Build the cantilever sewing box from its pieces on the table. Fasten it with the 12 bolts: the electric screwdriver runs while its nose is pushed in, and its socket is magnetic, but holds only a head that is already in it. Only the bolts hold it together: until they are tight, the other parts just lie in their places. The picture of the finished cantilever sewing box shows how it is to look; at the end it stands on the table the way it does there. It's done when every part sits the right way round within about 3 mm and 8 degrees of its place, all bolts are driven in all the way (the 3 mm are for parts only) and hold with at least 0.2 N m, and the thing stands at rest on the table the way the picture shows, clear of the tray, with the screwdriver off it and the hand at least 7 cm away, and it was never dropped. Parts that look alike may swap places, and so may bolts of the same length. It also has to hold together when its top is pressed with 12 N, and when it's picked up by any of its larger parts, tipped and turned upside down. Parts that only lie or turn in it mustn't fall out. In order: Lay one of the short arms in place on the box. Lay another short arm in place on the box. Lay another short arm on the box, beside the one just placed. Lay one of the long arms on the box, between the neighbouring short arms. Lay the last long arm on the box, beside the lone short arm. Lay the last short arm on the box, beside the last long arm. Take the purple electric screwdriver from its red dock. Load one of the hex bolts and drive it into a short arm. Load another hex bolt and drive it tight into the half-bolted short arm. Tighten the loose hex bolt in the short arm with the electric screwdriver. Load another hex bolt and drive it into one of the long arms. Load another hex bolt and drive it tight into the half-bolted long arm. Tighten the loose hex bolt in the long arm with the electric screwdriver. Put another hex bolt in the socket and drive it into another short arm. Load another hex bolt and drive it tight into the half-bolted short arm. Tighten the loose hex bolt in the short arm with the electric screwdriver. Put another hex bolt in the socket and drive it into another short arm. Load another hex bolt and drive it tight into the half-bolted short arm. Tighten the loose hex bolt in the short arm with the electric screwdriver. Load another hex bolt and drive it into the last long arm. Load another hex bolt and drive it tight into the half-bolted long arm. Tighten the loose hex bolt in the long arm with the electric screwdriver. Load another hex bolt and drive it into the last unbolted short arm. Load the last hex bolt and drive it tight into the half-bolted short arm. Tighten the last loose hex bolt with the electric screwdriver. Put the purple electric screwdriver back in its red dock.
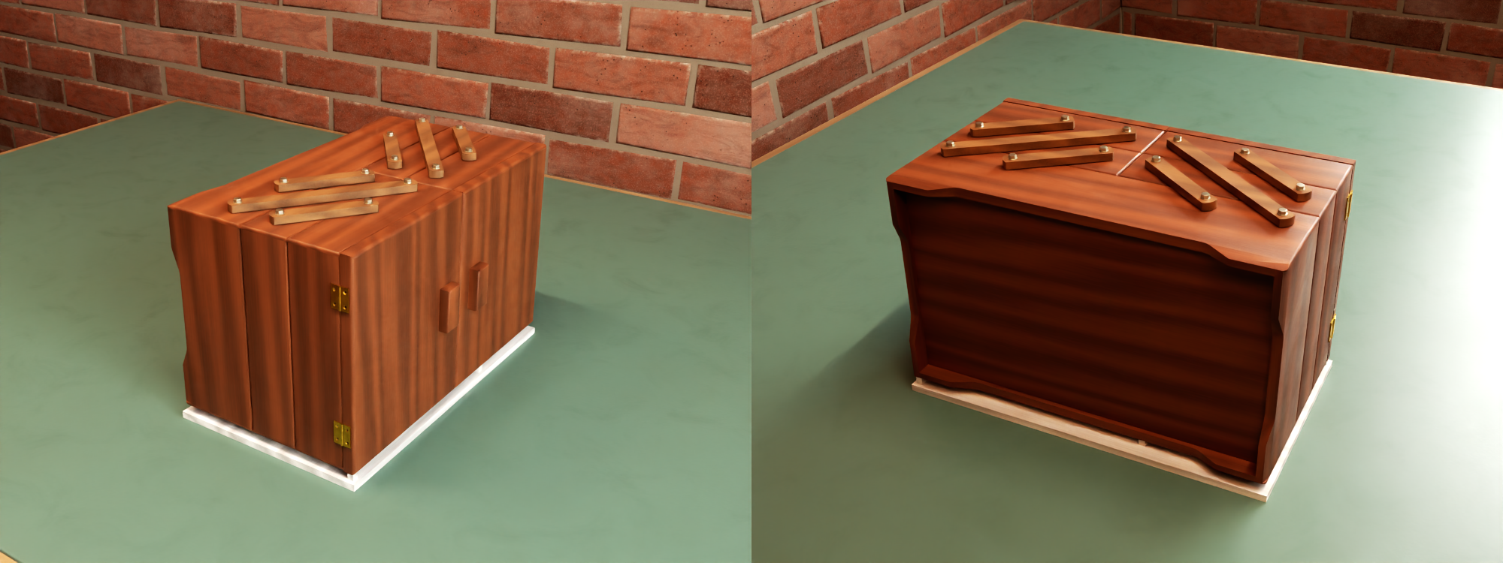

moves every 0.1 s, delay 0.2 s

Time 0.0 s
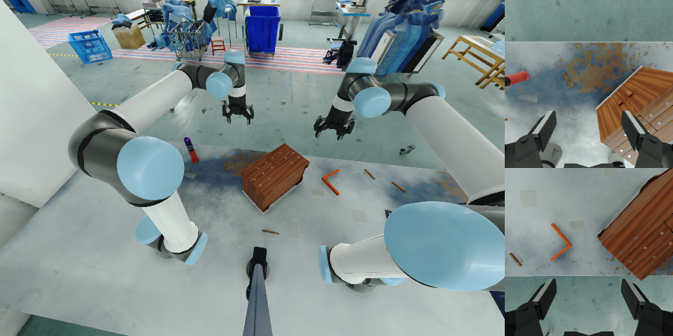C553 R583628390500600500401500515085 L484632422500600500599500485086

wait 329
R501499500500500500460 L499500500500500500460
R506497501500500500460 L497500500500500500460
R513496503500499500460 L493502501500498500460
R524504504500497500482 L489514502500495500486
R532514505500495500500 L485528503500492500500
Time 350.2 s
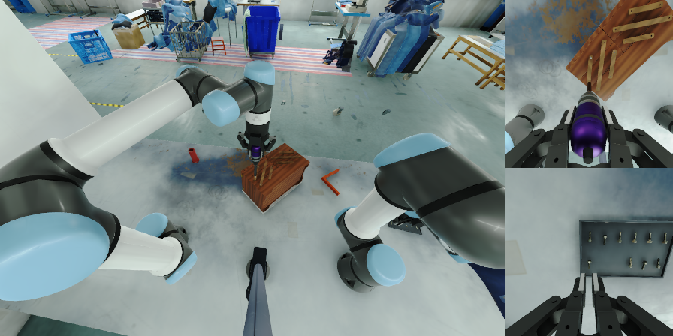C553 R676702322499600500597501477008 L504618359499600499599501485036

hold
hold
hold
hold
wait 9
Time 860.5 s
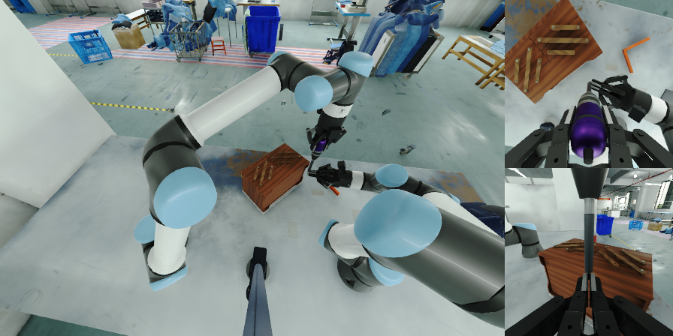C553 R566655363406516532532500595002 L563615364500600500600500505036

L500501500
hold
hold
hold
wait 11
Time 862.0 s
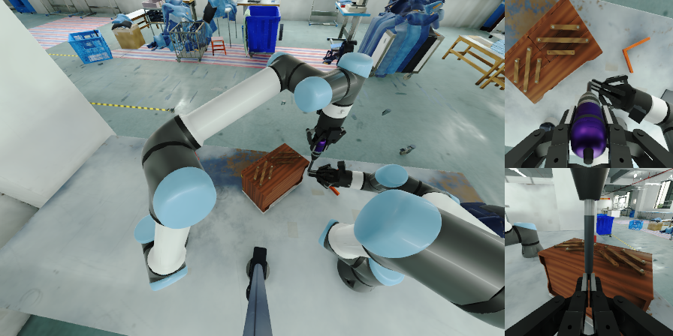C553 R566655363406516532532500595002 L563616364500600500600500505036

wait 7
R500500500500500501506
hold
R500500500500500500500
hold
hold
hold
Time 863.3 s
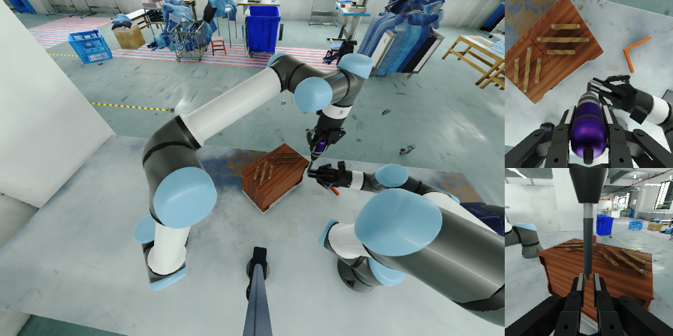C553 R566655363406516532532500595012 L563616364500600499600500505036

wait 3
R507498498 L496496502
R516497495500500500503 L491493505500502500500
R524498493503499498503 L481494511500504500500
R529499492506497495494 L472498517500505500500
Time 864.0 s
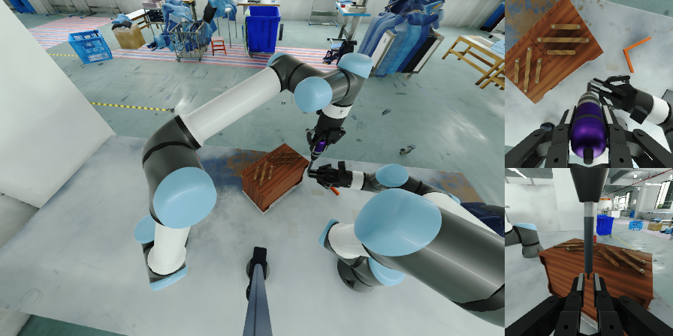C553 R567655362406516532532500595012 L563616364500600500600500505036

R533503492509496492500 L466501522500505500500
R536507493511495491500 L463502525501506501500
R537510493512494490500 L465502525501506501500
R538512492512494489500 L468502523500506500500
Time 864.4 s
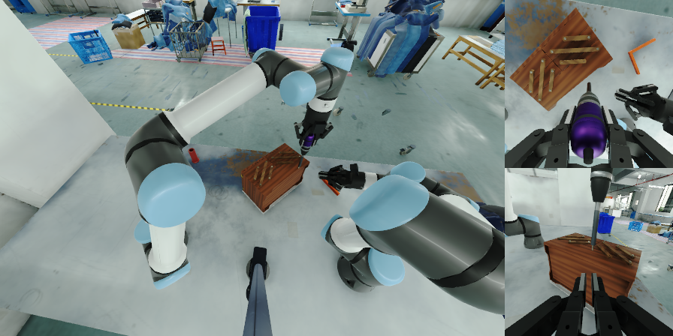C553 R580655359407520531530490595008 L551615371500600499600500498036

R537513491512494488500 L473502519500506500500
R536512491512494488500 L478502515501506501500
R537512491511494488500 L484503510501504501500
R537513492511494488500 L490505507
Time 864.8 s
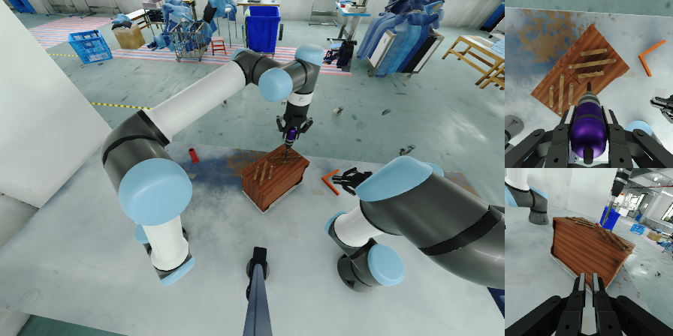C553 R596660355409528529520469593008 L538616381500600499599499489036

R538513493511493488500 L495503503
R538512493510493487500 L498501501
R538512493510493487500
R537513492509493487500
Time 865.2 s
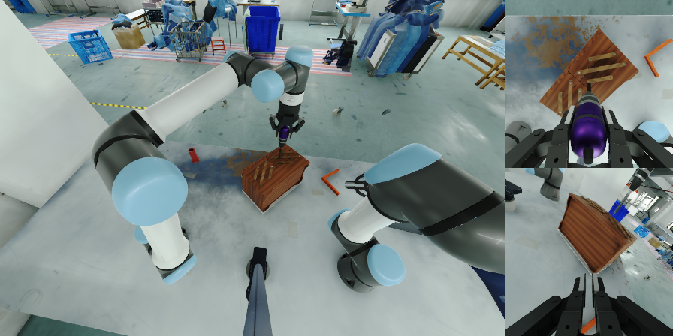C553 R612665352412539527505451587008 L533618384500600500599500485036

R537514492509493486500
R536513492509493486500
R536512492508492487500
R537512492508492486500
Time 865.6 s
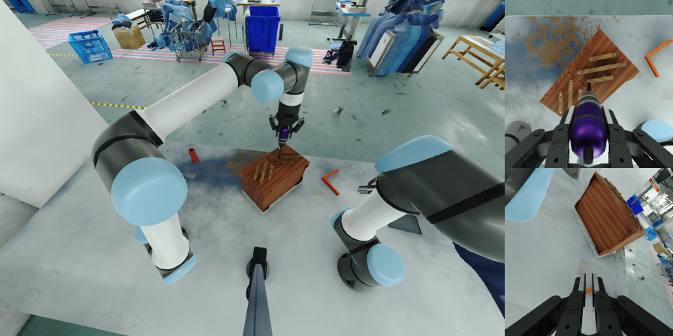C553 R628670349418551526487440579008 L533618384500600500599500485036

R537512492508492486500
R538512492507492486500
R538512492506492486500
R538512493505492485500
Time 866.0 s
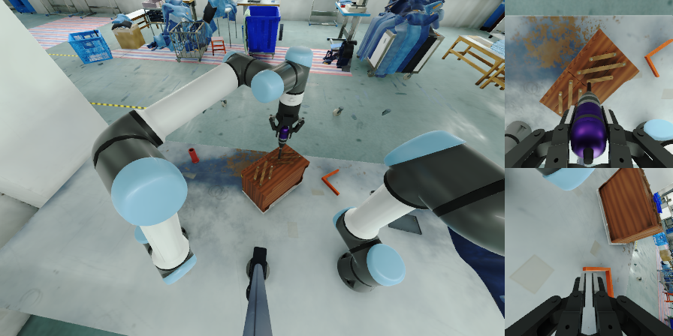C553 R644676345427563524466435568008 L533618384500600500599500485036

R538513492505492485500
R537513492505492485500
R537513492504491485500
R537512491503491485500
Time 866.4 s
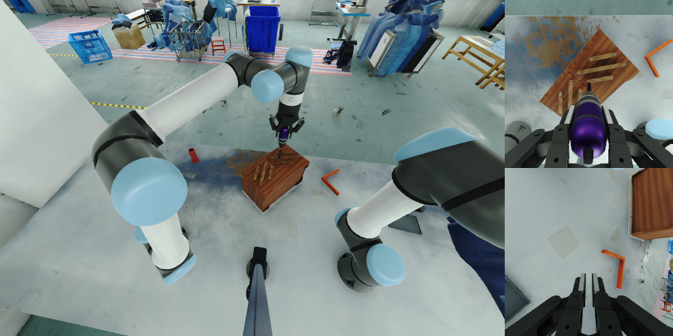C553 R660681342438575522445438557008 L533618384500600500599500485036

R538514492502491484500
R539516492501491484500
R540516493501490484500
R539514493500490485500
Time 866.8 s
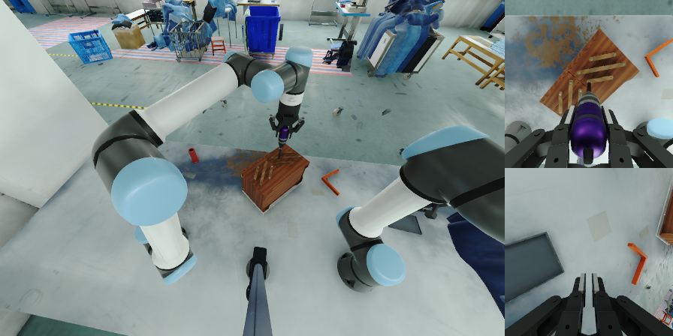C553 R676687338452586519427449545008 L532618384500600500599500485036

R535512494499491485500
R533513495498491484500
R529511495497491485500
R526510495496491485500
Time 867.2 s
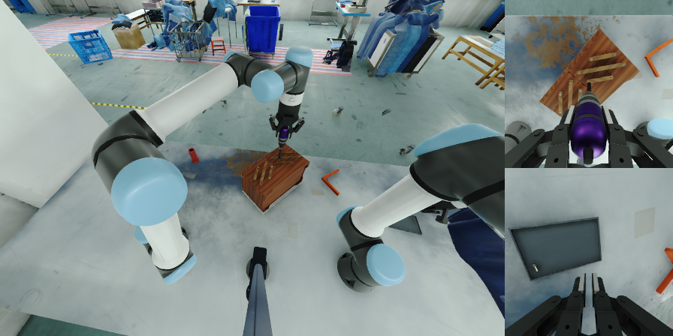C553 R693693335469594514412466533008 L532618384500600500599500485036

R522509495495491485500
R519510496494491485500
R515510498495493488500
R509510499497496493500
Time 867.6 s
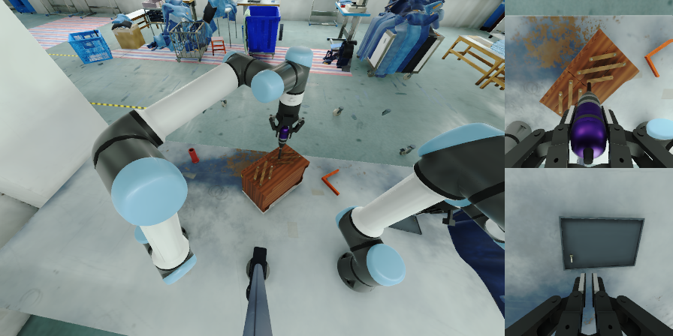C553 R704698333488599506403487521008 L533618384500600500599500485036

R505507499
hold
R500500500
hold
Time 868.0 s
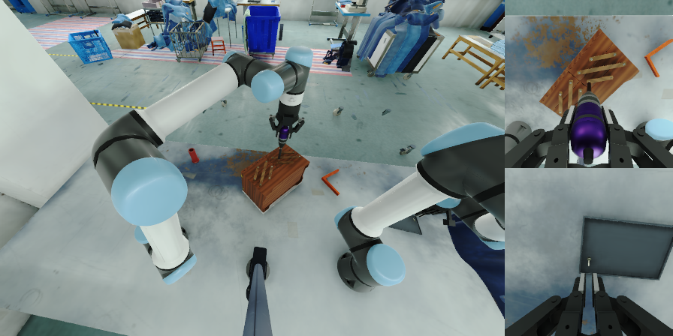C553 R709702332499600501401499515008 L532618384500600500599500485036

hold
hold
hold
hold
hold
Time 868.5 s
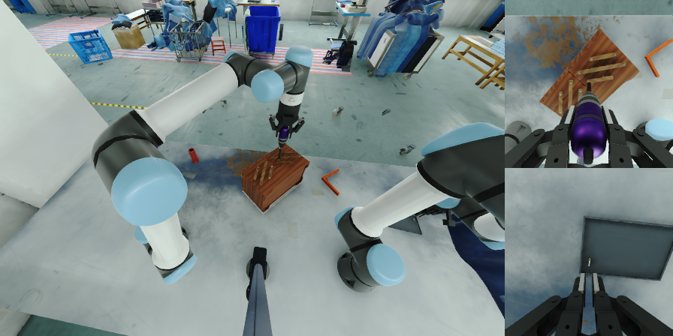C553 R709702332499600501401499515008 L532618384500600500599500485036

hold
hold
hold
hold
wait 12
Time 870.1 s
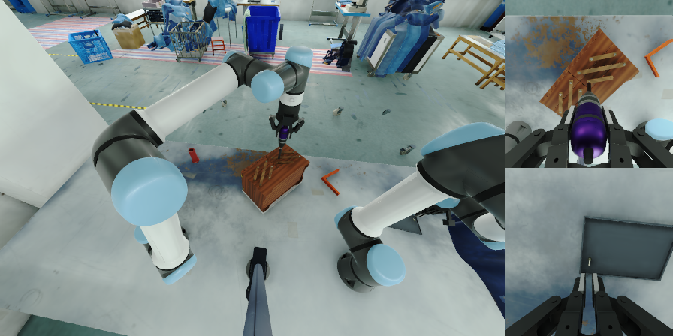C553 R709702332499600501401499515008 L532618384500600500599500485036

hold
hold
hold
hold
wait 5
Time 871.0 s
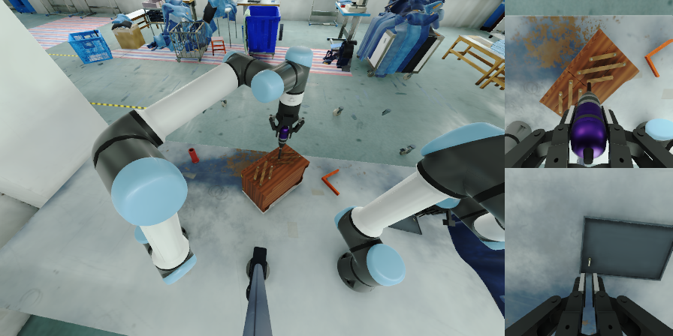C553 R709702332499600501401499515008 L532618384500600500599500485036

hold
hold
hold
hold
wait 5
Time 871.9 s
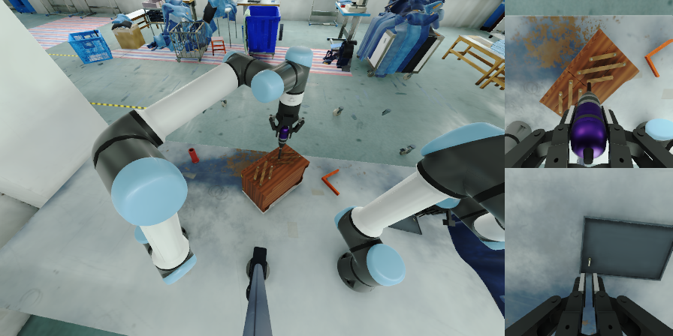C553 R709702332499600501401499515008 L532618384500600500599500485036

hold
hold
hold
hold
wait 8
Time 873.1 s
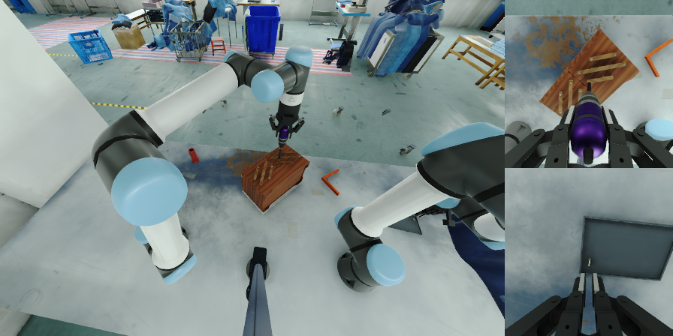C553 R709702332499600501401499515008 L532618384500600500599500485036

hold
hold
hold
hold
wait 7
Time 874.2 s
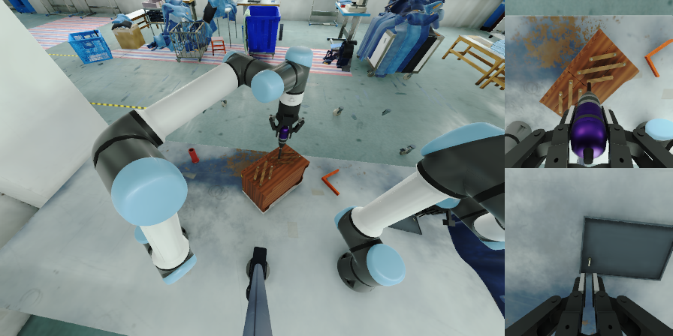C553 R709702332499600501401499515008 L532618384500600500599500485036

hold
hold
hold
hold
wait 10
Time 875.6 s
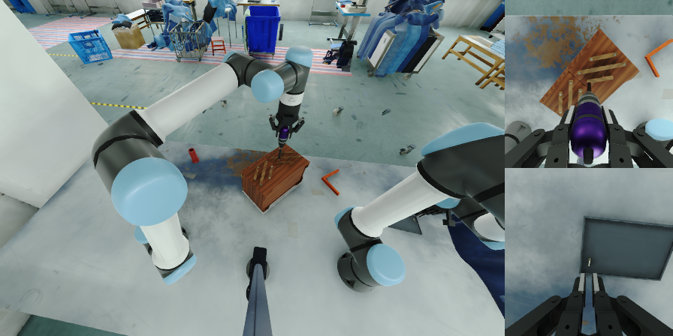C553 R709702332499600501401499515008 L532618384500600500599500485036

hold
hold
hold
hold
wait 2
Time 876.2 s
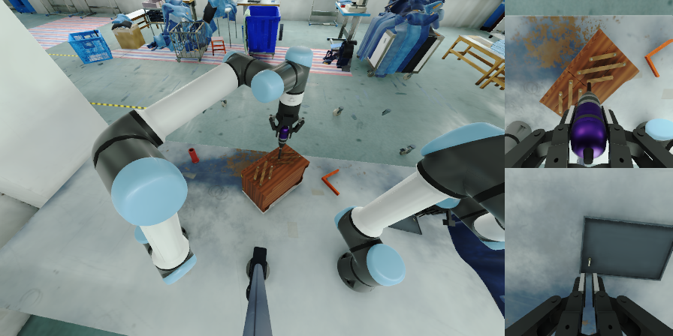C553 R709702332499600501401499515008 L532618384500600500599500485036

hold
hold
hold
hold
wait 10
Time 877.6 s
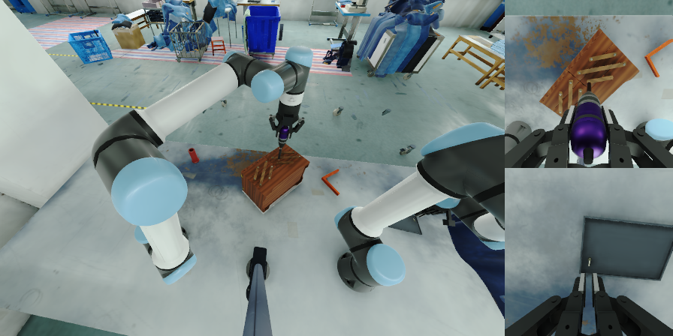C553 R709702332499600501401499515008 L532618384500600500599500485036

R500501500 L500500500
R499504499499502500500 L500504500
R498507498499504500500 L499507500
R498508497500504500500 L500507500
R498508497500504500500 L500505500
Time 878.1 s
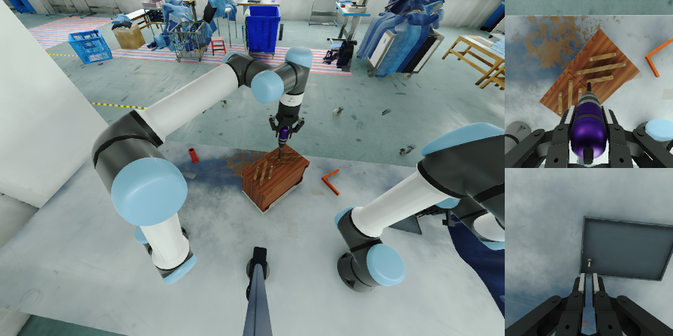C553 R709702332499600500401499516008 L533619384500600500599500485036

R499508499
R499506500
hold
R500500500
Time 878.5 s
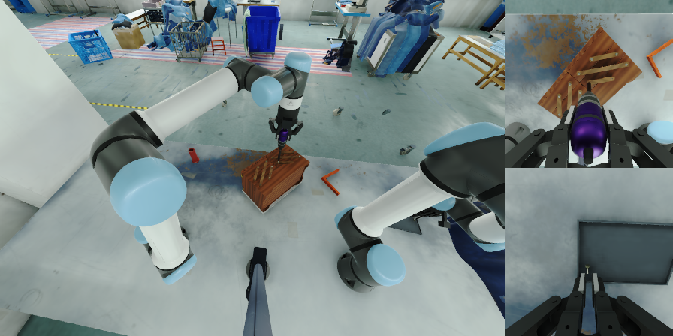C553 R708706331499600500402499521008 L532622384500600500599500485036

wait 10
R500500499 L500500500
R501500499 L500501499
R501501499 L500501499
R501503499 L500501499
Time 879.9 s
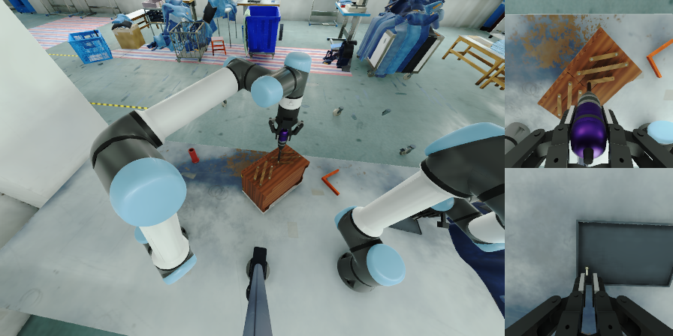C553 R708707331499600500402499521008 L532622384500600500599500485036

R500504500 L500502500
R500503500 L500503500
R499503500
R498503500
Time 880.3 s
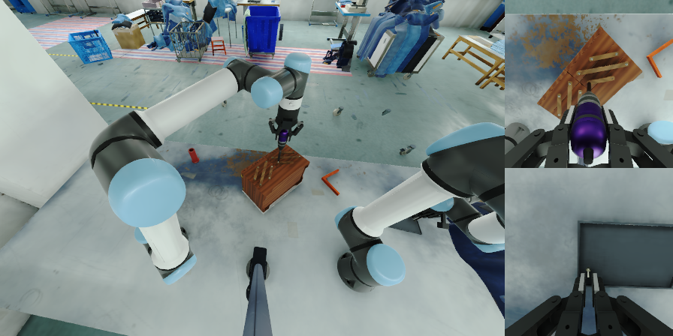C553 R708708331499600500402499521008 L532622384500600500599500485036

R498503500
R497504500
hold
hold
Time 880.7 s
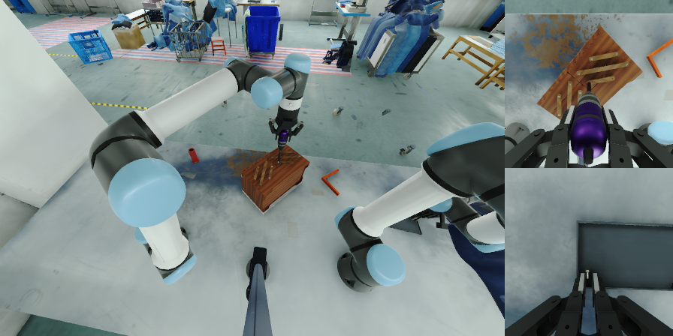C553 R708708331500600500402500521009 L532622384500600500599500485036

hold
hold
hold
hold
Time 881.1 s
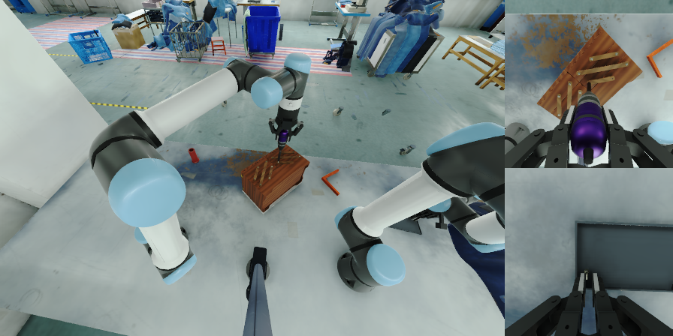C553 R708709331500600500402500521009 L532622384500600500599500485036

hold
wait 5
L501502500
R499501501 L501500500
R498501501 L501498500
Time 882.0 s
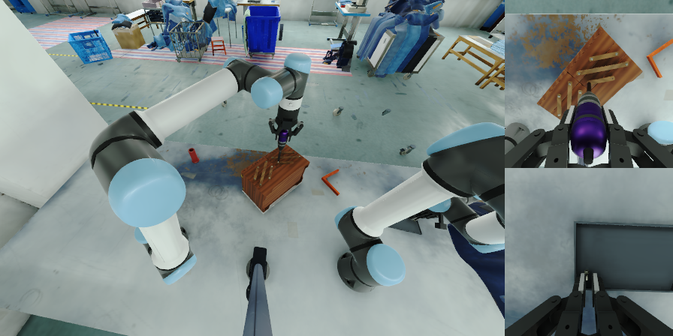C553 R707709331500600500402500521008 L532622384500600500599500485036

L500496500
L500492499
L500490499
L501491500
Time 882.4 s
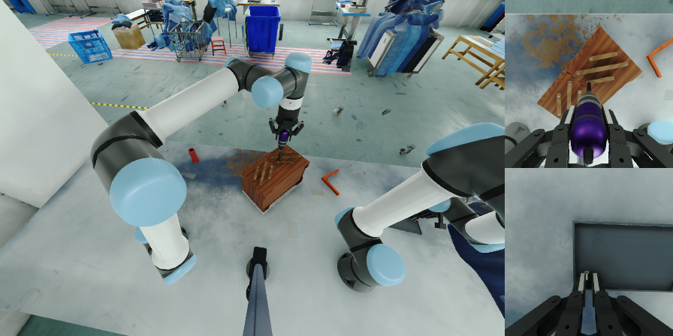C553 R707709331500600500402500521009 L533622384500600500599500485036

hold
hold
hold
hold
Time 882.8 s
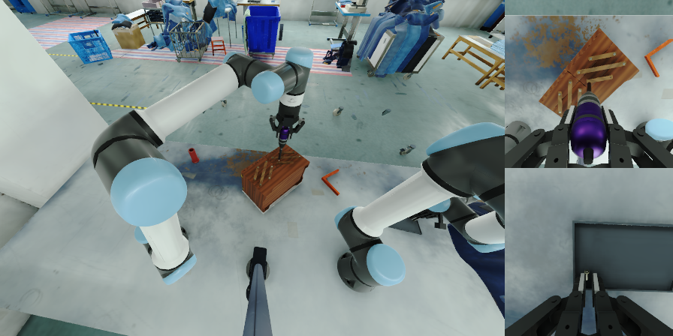C553 R707709331500600500402500521009 L533619384500600500599500485036

hold
hold
hold
hold
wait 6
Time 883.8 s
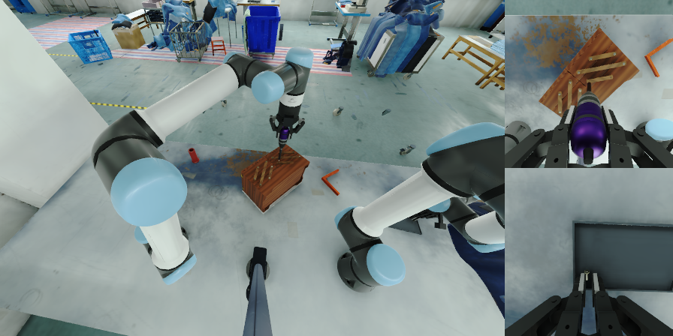C553 R707709331500600500402500521009 L533619384500600500599500485036

hold
hold
hold
hold
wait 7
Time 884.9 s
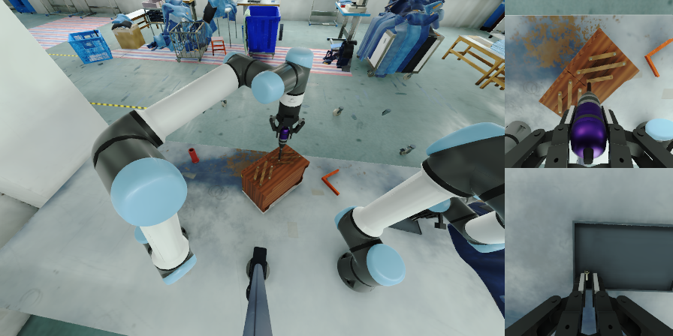C553 R707709331500600500402500521009 L533619384500600500599500485036

hold
R500501500500500500497 L500501500
L500504501
L500506501
L500506500
L500504500
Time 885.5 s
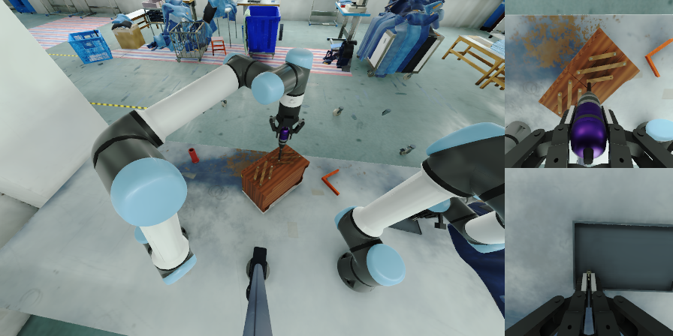C553 R707709331500600500402500521002 L533620384500600500599500485036

hold
hold
hold
R499498500
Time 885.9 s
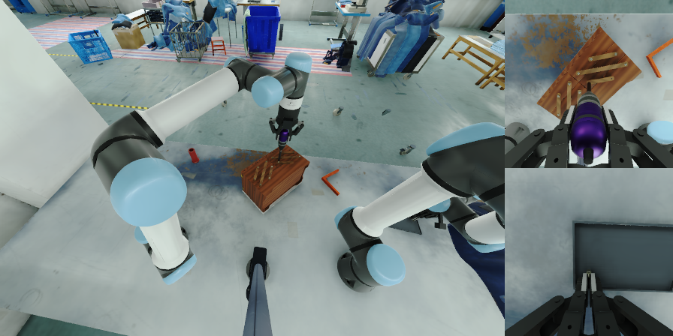C553 R707709331500600500402500521002 L533622384500600500599500485036

R499492499
R500486499
R501485500
R501489501
hold
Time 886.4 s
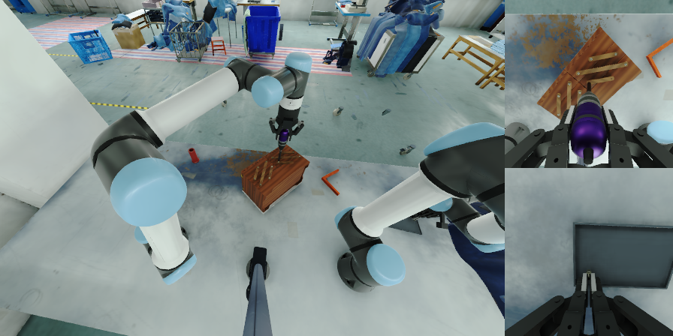C553 R707706330500600500402500521002 L533622384500600500599500485036

hold
hold
hold
hold
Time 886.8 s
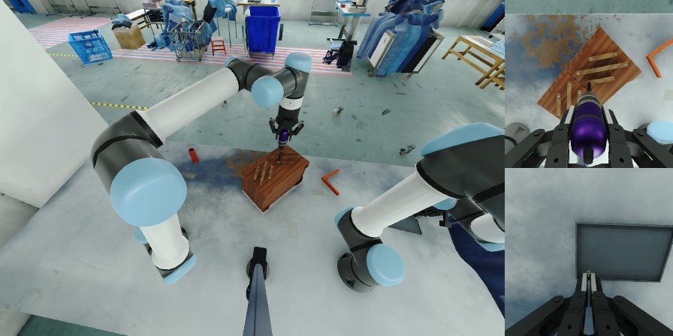C553 R707703331500600500402500521002 L533622384500600500599500485036

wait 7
L499500499
hold
L499501501
L499502501
hold
L500500500
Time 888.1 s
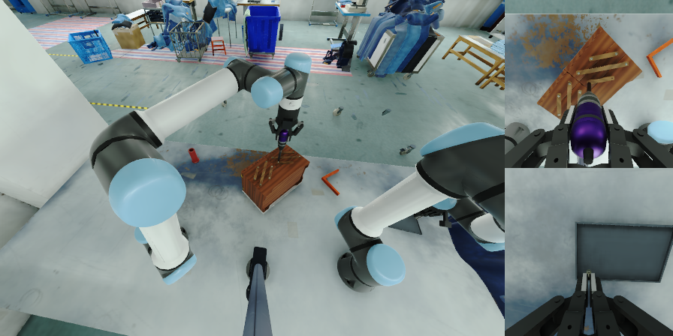C553 R707703331500600500402500521002 L532622384500600500599500485036

hold
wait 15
L500500500
L501501499
L501501499
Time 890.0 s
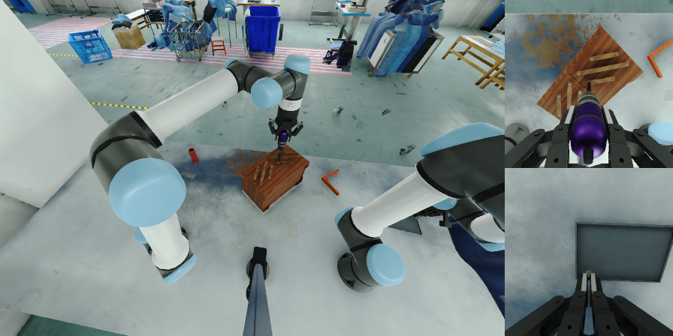C553 R707703331500600500402500521002 L532623384500600500599500485036

L500501500
hold
L500501500
hold
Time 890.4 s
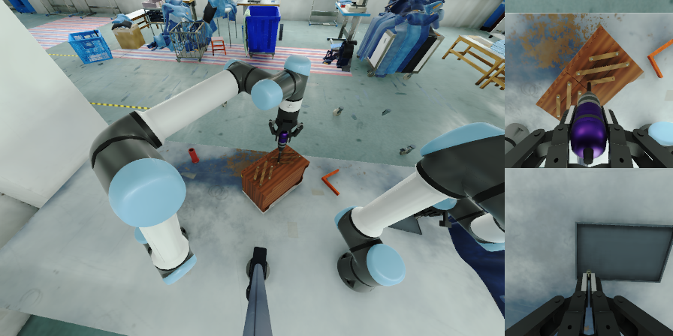C553 R707703331500600500402500521002 L532624384500600500599500485036

hold
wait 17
R499499500501500500500
R496494501502502503500 L499502500
R492489502504504507500 L499503501
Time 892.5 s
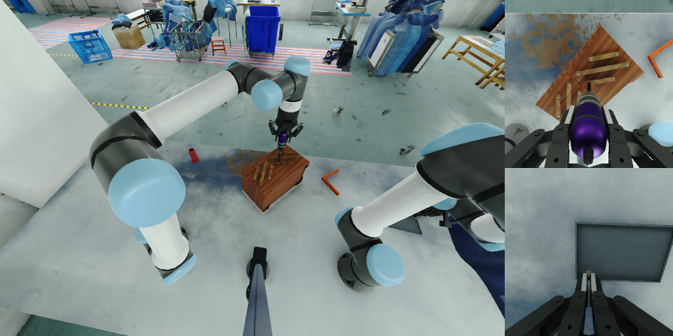C553 R707703331500600500402500521002 L533624384500600500599500485036

R485486504505507511500 L500505501
R477486505505508513500 L500506500
R469485507505509514500 L500505500
R465485507504509515500 L500504500
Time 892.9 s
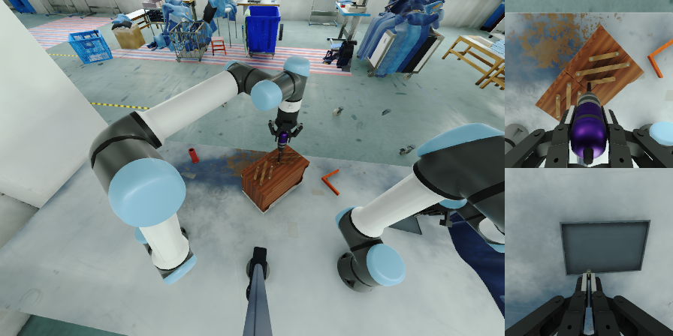C553 R702698332488599506405487528002 L532625384500600500599500485036

R463485508503509516500
R463486509502509516500
R463486509501509515500
R463487508500509516500
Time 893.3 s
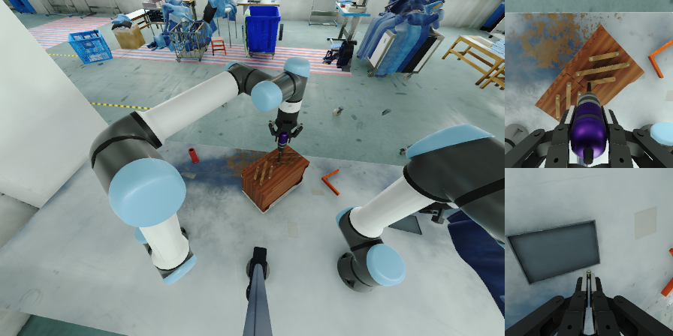C553 R687692335469594515414466539002 L532625384500600500599500485036

R464487507499509516500
R464486508498509516500 L500504500
R463486508498509516500
R462487507497509516500
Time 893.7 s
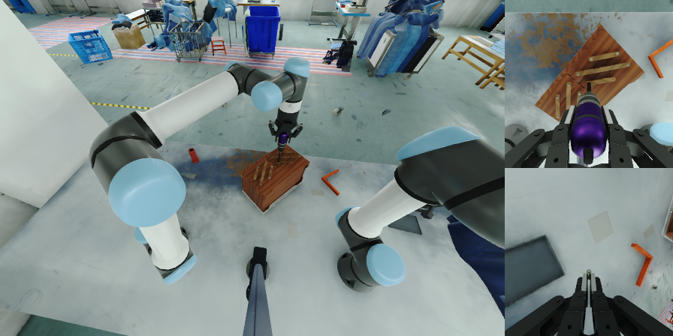C553 R671686339452586519430449551002 L532625384500600500599500485036

R461487507496508515500
R462487508495508515500
R463487508495508516500
R464487508494508515500
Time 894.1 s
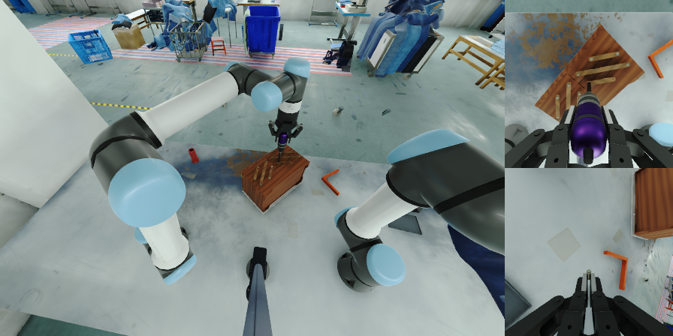C553 R654680342437575522450439562002 L533625384500600500599500485036

R463488510493508515500 L499501501
R461488511493508515500 L499499501
R462488509493507514500 L499499501
R463486508492507514500
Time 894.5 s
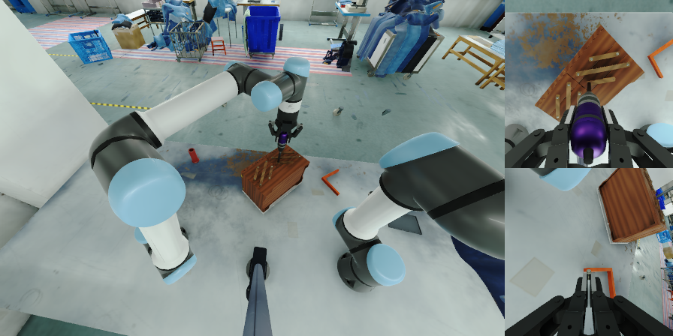C553 R638675346425562524471437573002 L532625384500600500599500485036

R464486507491507514500
R463487507491507514500
R462487507490507514500
R462487507490506514500
